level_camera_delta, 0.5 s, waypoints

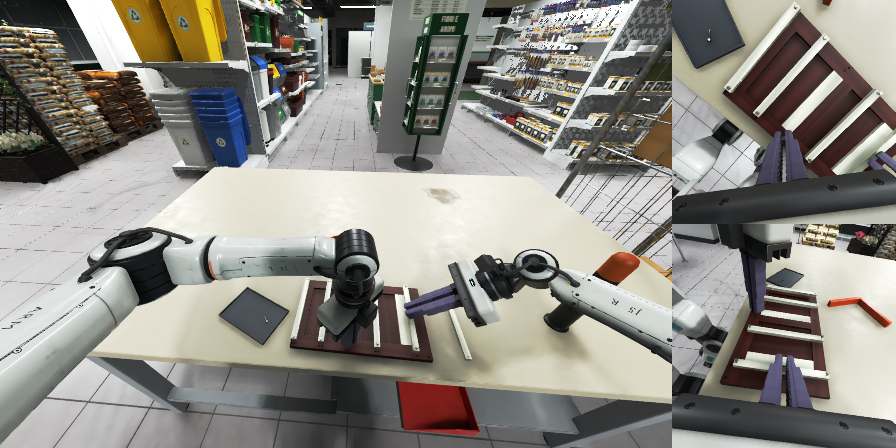R 180 494 299, -75 66 8, 9 -1 100, 7. L 28 497 232, 0 100 0, 70 0 71, 6. Base. Head 4 38. Camera 532, 0 61 79, 100 0 0

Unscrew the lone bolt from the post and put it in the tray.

R501507498499500499501 L501497500500499500494 B500500500 E499500
